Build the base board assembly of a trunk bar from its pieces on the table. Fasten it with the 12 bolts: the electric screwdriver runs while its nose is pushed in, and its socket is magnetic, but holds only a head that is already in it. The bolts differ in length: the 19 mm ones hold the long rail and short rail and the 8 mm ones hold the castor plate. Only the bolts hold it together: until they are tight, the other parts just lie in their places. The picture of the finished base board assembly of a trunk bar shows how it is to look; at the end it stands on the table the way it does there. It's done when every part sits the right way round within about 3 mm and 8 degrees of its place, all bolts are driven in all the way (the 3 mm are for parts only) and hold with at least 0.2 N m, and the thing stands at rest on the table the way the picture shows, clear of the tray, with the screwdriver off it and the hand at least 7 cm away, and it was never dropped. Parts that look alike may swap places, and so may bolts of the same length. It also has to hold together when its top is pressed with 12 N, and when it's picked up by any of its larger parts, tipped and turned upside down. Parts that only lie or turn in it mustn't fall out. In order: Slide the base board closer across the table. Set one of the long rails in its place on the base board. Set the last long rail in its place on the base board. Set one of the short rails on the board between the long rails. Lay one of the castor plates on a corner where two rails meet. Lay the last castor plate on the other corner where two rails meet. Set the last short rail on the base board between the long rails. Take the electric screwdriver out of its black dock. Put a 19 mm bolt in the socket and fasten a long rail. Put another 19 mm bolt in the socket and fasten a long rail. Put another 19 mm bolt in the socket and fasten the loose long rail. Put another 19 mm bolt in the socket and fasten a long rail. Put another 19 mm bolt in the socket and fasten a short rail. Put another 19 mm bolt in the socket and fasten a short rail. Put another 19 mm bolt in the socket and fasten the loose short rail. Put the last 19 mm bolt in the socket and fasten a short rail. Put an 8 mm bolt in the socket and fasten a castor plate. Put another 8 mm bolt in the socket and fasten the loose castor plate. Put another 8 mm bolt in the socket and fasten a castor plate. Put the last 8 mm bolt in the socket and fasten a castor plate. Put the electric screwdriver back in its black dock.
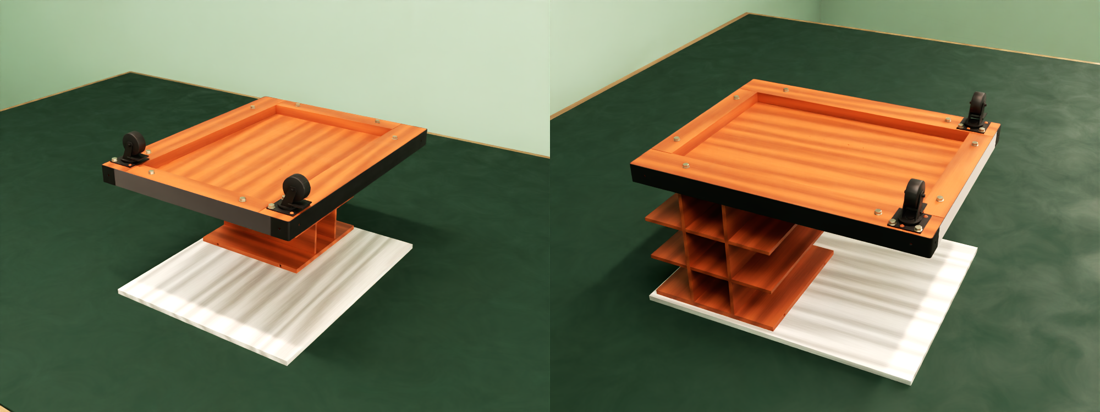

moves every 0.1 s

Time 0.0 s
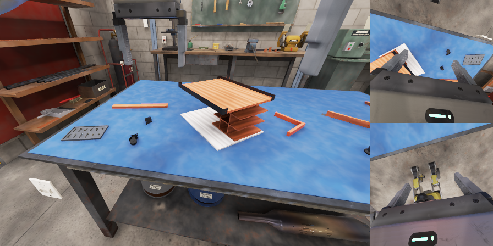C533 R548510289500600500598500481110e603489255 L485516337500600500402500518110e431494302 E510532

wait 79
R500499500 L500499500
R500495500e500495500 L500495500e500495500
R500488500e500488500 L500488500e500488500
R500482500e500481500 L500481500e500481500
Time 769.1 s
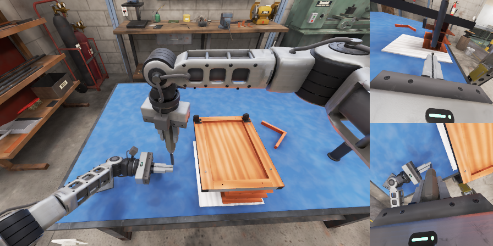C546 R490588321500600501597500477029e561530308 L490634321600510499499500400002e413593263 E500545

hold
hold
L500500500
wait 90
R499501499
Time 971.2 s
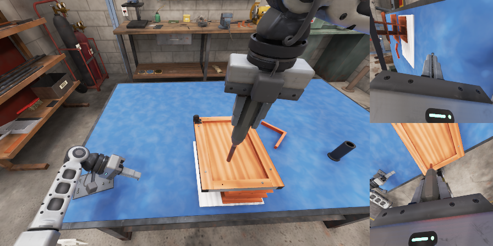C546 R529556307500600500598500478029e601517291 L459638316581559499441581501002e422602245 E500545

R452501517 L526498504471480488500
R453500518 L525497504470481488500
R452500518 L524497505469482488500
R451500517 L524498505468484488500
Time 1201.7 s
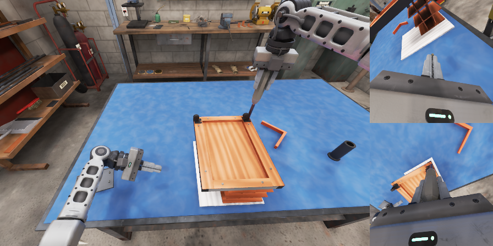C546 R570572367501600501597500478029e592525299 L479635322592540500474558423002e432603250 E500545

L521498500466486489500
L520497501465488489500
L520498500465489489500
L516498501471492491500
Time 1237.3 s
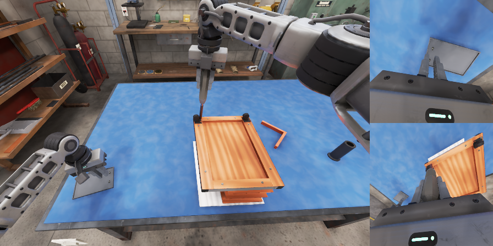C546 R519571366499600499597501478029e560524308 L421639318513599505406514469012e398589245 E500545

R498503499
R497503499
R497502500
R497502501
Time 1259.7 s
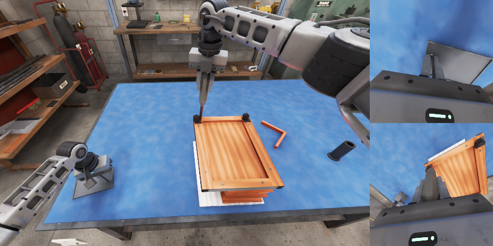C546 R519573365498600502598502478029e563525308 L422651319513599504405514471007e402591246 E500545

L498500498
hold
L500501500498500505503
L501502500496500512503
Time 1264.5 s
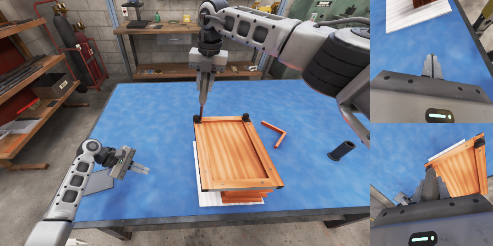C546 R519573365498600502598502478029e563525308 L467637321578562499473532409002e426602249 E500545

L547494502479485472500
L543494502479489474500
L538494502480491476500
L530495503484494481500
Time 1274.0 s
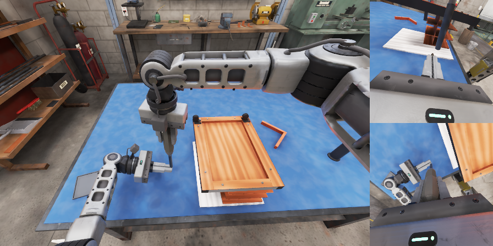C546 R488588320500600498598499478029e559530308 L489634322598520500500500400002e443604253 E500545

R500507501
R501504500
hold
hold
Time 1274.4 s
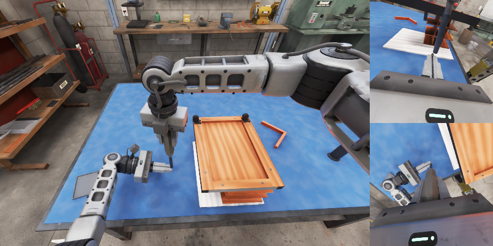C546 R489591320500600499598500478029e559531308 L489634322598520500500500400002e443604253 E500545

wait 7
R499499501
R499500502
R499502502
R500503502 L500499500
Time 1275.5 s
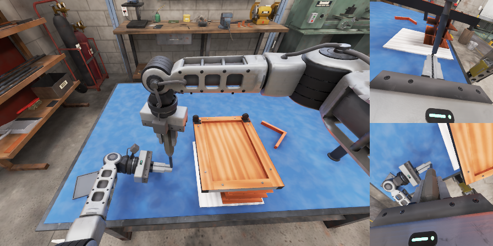C546 R488592321500600499598500478029e559531308 L489634322598520500500500400002e443604253 E500545

R500503502
R500504501
R500505500
R500505500
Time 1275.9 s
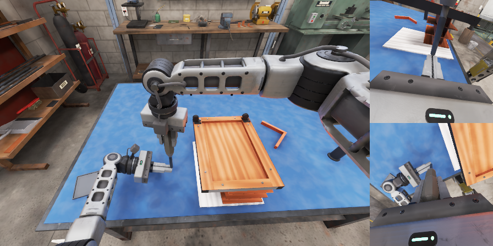C546 R488593321500600498598500478029e559532308 L489634321598521500500499400002e443604252 E500545

R500506500
R500507500
R500507500
hold
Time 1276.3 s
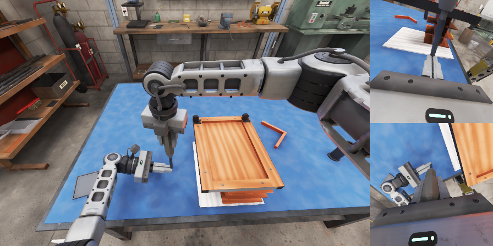C546 R488594322500600498598499478029e559533308 L489635321598521500500499400002e443604252 E500545

hold
hold
R500501500
R500497499
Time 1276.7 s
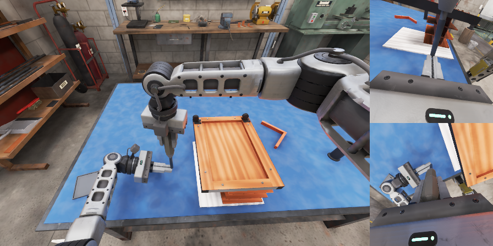C546 R488594321501600498598499478029e558533308 L489634322598521499500500400002e443604253 E500545

R500496499
hold
R500501499500500501500
hold
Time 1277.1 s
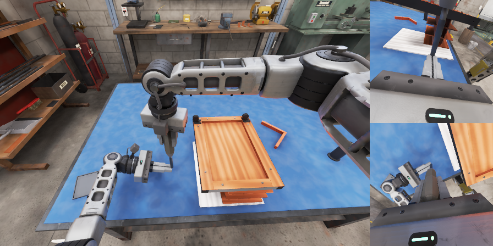C546 R488593321501600499598499478029e559532308 L489634322598521499500500400002e443604253 E500545

hold
hold
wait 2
L500500500500500499514
R499500500 L500500500500500499510
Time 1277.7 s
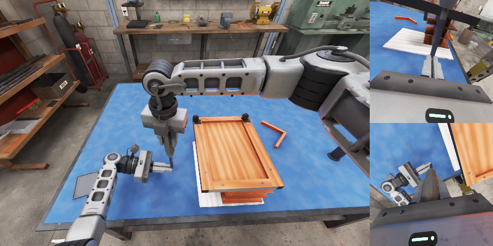C546 R488593321500600499598500478029e559532308 L489634322598520499499500400015e443604253 E500545

hold
hold
hold
hold
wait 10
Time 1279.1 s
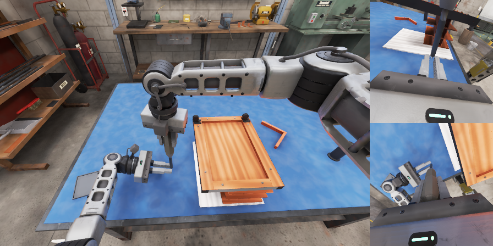C546 R488593321500600499598500478029e559532308 L489634322598520499500500400012e443604253 E500545

hold
hold
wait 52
R500493499 L494498500501500501500
R500486498 L485497500
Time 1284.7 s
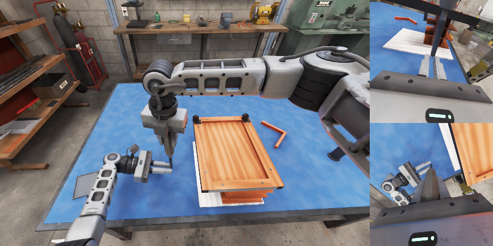C546 R488593321500600499598500478029e559532308 L489634322598520499499500400012e443604253 E500545

R500480498 L470497500506501506500
R500477499 L458497501512503512500
R500469500 L451498502518506518500
R501461500501500500500 L451501503523509524500
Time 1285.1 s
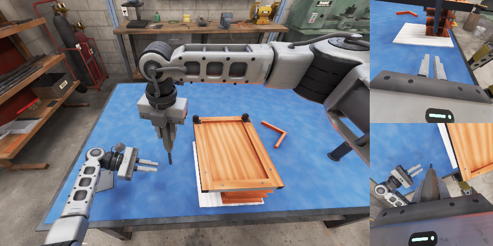C546 R488585321500600499598500478029e559527308 L475633322595532500496512401012e433603252 E500545

R500453500 L452503503525512527500
R500450498 L453504503524514527500
R506452501 L453503503522516527500
R514458506 L453502504520519528500
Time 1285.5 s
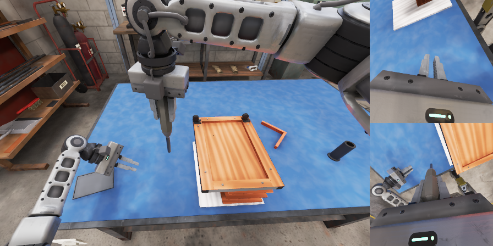C546 R489563321500600500598500478029e560517306 L452634324572569502463541416012e419599251 E500545

R527471514 L454501505518521529500
R537484519 L454501506516522528500e474487505
R542494521 L453500506513523528500
R542497521 L452499506510524528500
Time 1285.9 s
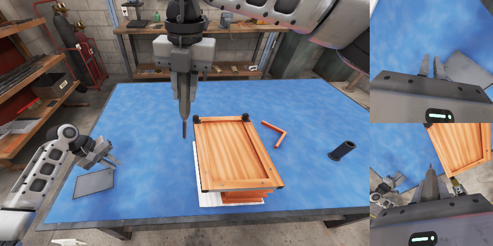C546 R503554328499600500598501478029e570514304 L432634326539592504424534445012e407593253 E500545

R543500523 L458503505507521524500
R544501524 L469510503504516517500
R544501524e526502492 L483514501502509510500
R542500523 L494514500501504504500
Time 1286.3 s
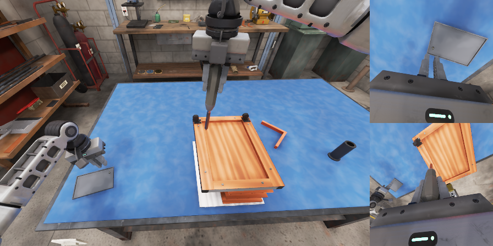C546 R522555337499600500598500478029e583516301 L418637328514599504406514468012e401588254 E500545

R542499522 L499510499
R543499521
R543499521
R542500522
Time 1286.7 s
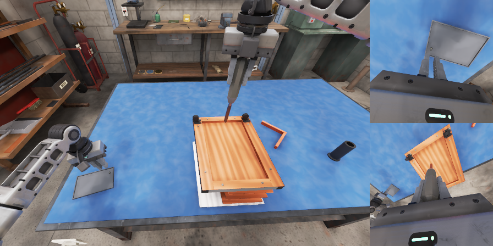C546 R538555345499600500598500478029e591517298 L418640328513599504406514469012e402589253 E500545

R542499522
R542498522
R542498521
R540499521
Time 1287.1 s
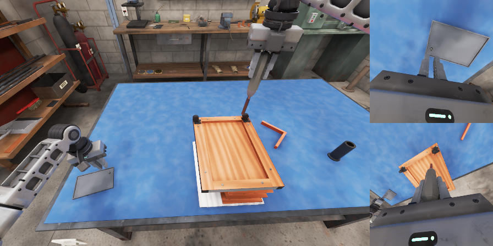C546 R559555356499600500598500478029e594518296 L418640328513599504406514469012e402589253 E500545

R535501518
R528504514
R517507508
R508508504
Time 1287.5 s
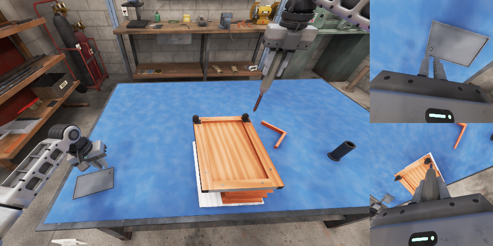C546 R571557362500600500598500478029e595519296 L418640328513599504406514469012e401589253 E500545

R502506501
hold
hold
hold
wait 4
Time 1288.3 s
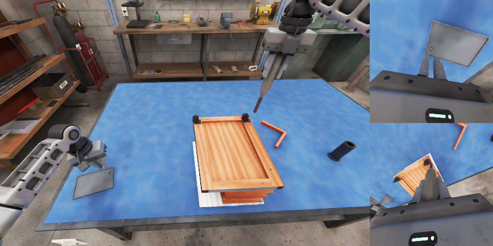C546 R571559362500600500598500478029e595520296 L418640328513599504406514469012e402589253 E500545

hold
hold
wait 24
R499502500
R498509499
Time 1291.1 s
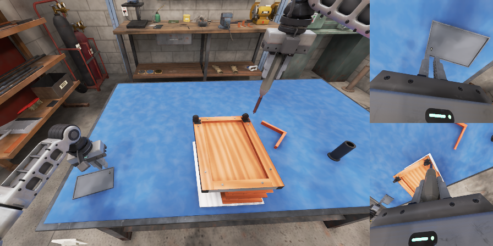C546 R571559362500600500598500478029e595520296 L418640328513599504406514469012e402589253 E500545

R497515498
R497516498
R497514498
R498511498
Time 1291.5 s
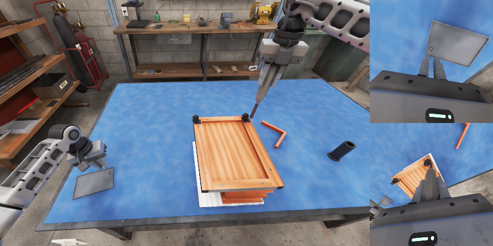C546 R570566361500600500598500478029e596523296 L418640328513599504406514469012e402589253 E500545

R499509499
R500507500
R500506500
R500505500
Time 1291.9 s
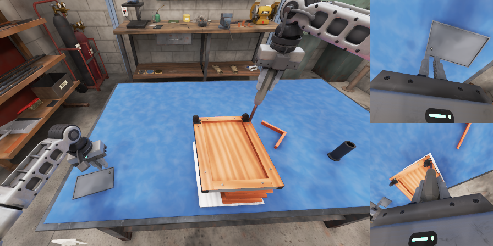C546 R570569361500600500598500478029e597525295 L418640328513599504406514469012e402589253 E500545

R500503500
hold
hold
R501503500
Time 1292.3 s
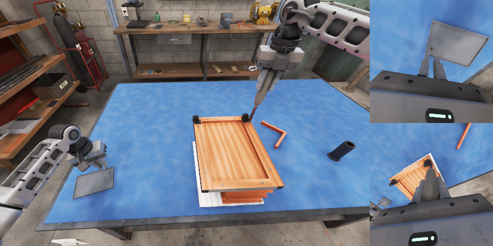C546 R570570361500600500598500478029e597525296 L418640328513599504406514469012e402589254 E500545

hold
hold
hold
hold
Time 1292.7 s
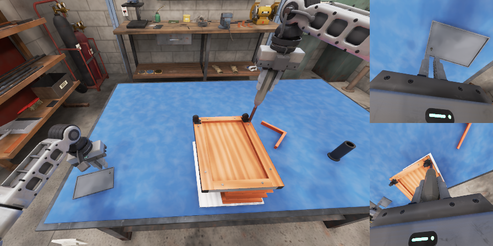C546 R570570361500600500598500478029e597525296 L418640328513599504406514469012e402589254 E500545

hold
R501501501
R502500501
R502500501
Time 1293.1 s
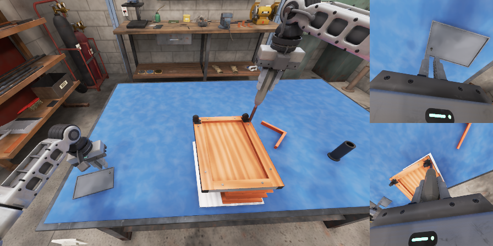C546 R570570362499600500598500478029e597525296 L418640328513599504406514469012e402589254 E500545

R502501501
R502501501
R502499501
R502498501
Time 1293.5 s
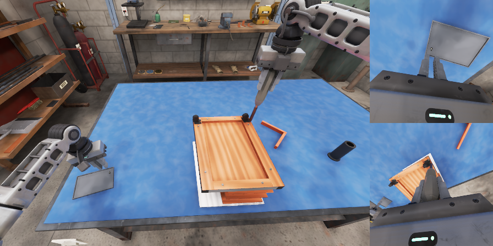C546 R571570362499600499598501478029e597525295 L418640328513599504406514469012e402589253 E500545

R502498501
hold
hold
R500500500
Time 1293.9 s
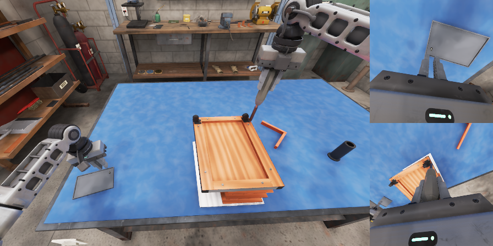C546 R571570362499600499598501478029e597525296 L418640328513599504406514469012e402589253 E500545

R499500499
R498500499
R499499499
hold
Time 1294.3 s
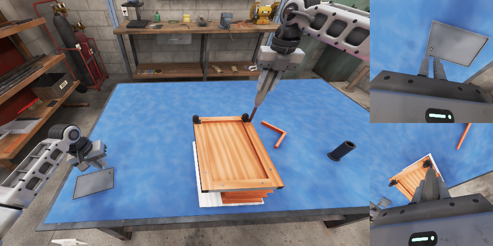C546 R570570362500600500598500478029e597525295 L418640328513599504406514469012e402589253 E500545

hold
hold
hold
hold
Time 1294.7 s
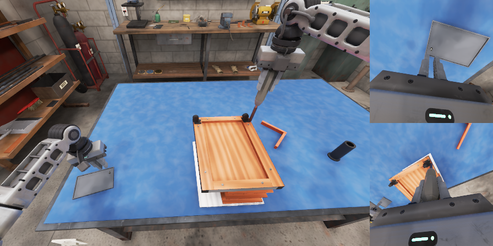C546 R570570362500600500598500478029e597525295 L418640328513599504406514469012e402589253 E500545

hold
hold
R500500500
R500503500
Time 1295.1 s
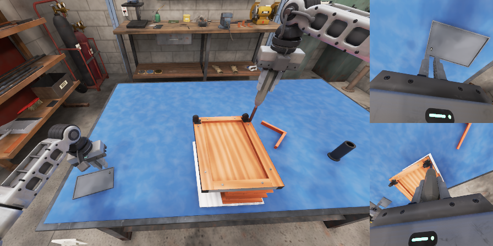C546 R570571362500600500598500478029e597525295 L418640328513599504406514469012e402589253 E500545

R500505500
R500507500
R500508500
hold
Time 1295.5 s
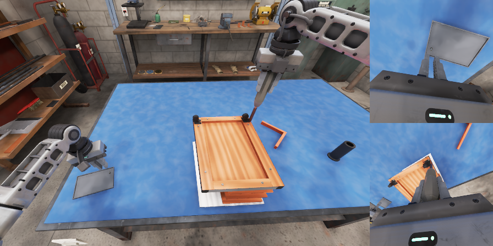C546 R570572362500600500598500478029e597526296 L418640328513599505406514469012e402589254 E500545

R501506500
R501507500
hold
hold
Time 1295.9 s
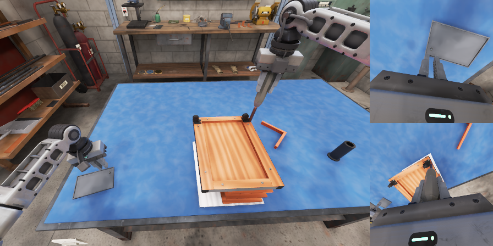C546 R570572362500600500598500478029e597526296 L418640328513599505406514469012e402589254 E500545

hold
hold
hold
hold
